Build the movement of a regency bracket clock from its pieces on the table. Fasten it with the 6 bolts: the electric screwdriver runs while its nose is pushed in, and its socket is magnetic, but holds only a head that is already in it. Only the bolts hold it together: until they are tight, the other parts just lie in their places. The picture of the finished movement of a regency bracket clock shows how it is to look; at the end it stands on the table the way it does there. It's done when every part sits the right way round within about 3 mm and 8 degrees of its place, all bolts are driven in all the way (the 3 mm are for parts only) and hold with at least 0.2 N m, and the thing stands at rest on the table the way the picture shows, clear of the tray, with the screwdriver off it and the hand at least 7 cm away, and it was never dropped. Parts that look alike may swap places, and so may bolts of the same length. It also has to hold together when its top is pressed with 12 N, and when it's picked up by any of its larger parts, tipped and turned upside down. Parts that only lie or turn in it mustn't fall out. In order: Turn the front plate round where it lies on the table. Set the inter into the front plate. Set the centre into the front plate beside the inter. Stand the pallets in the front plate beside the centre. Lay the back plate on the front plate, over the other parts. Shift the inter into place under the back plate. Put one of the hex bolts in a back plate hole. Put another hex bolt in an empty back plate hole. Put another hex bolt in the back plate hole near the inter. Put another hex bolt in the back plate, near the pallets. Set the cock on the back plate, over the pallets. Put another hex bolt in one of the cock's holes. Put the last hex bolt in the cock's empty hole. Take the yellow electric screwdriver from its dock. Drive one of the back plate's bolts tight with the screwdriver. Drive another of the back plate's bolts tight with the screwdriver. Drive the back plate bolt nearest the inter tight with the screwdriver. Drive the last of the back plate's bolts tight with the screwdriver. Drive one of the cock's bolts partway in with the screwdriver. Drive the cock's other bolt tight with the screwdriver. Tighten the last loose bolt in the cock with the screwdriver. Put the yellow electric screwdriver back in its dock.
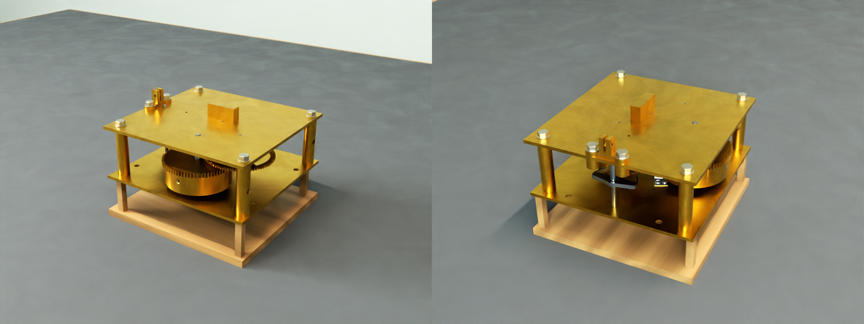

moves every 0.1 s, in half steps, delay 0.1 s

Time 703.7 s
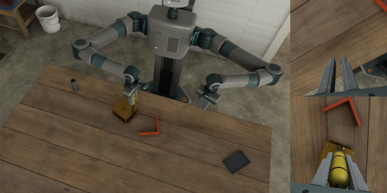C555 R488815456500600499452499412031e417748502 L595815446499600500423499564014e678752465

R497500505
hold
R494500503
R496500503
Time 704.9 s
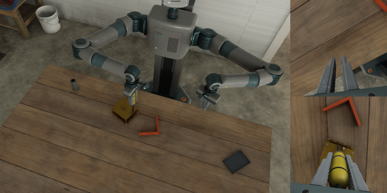C555 R489814456500600498452498412031e417747502 L595815446499600500423499564014e678753465

R493502504
R496502499
R497502496
R502502498
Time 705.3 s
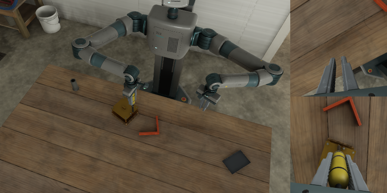C555 R488815456500600499452500412031e417748503 L595815446499600500423500564014e678753465

R504502499
R505502505
R504502507
R500502510
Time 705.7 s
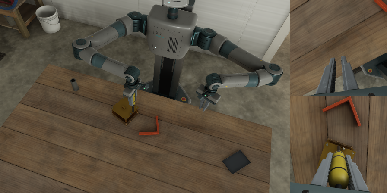C555 R489815455500600499452499413031e418748502 L595815446499600500423499564014e678753465

R498500511
R496500509
R495500507
R495502505
